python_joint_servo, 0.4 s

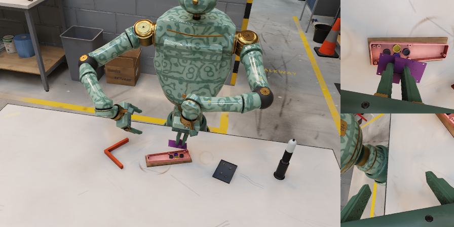R joints 61 55 -70 96 150 -102 -29, 376 -202 868, -48 59 -65, 87 21 -45, 98. L joints 79 19 -86 96 101 -95 113, 461 5 856, 2 -17 -98, 14 -97 18, 15. Torso joints 298. Base. Camera 1409 75 1739, -79 -10 -61, -16 99 5
right.servo_j([1.062, 0.959, -1.217, 1.678, 2.610, -1.778, -0.513])
right.gripper.move(0.098)
left.servo_j([1.377, 0.330, -1.505, 1.680, 1.755, -1.652, 1.976])
left.gripper.move(0.015)
torso.move(0.298)
base.move(0.000, 0.000, 0.000)

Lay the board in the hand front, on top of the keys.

right.servo_j([1.061, 0.959, -1.217, 1.676, 2.611, -1.778, -0.513])
left.servo_j([1.413, 0.207, -1.614, 1.524, 1.793, -1.737, 2.230])
left.gripper.move(0.010)
